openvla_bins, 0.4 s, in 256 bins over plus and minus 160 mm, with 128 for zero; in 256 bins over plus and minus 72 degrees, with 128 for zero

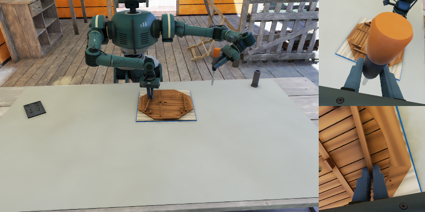R -53 -55 1461, 2 83 56, -98 -9 16, 6. L 300 -222 1316, -78 60 20, -21 -55 81, 29. Base. Camera 793, -1 -83 -55

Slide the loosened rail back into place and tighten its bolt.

114 127 130 127 117 120 0 128 128 128 128 128 128 0 128 128 128
